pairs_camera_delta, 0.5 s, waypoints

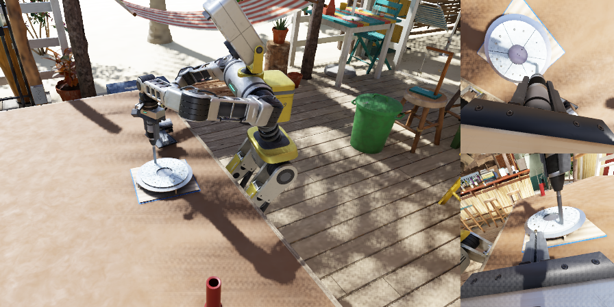R -276 -52 1491, 39 65 -65, -92 23 -33, 2. L -300 -72 1347, -3 83 55, -81 -35 47, 33. Base. Camera 873, 4 -83 -55

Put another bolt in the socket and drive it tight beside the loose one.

R: position x=+9 y=+10 z=-18 rotation rx=-3.2 ry=-1.4 rz=+0.6 grip=-1 | L: position x=+0 y=+3 z=+2 rotation rx=+0.1 ry=+0.0 rz=+0.1 grip=-10 | base forward=+0 left=+0 turn_left=+0.0
